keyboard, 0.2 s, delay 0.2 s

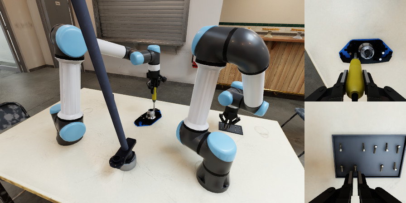R 499 640 855, 0 100 0, 94 0 -35, 8. L 18 471 1027, 2 100 1, -63 2 -77, 29. Camera 682, 0 48 88, 100 -1 0

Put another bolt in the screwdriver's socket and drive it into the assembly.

L> a1 f2 x9
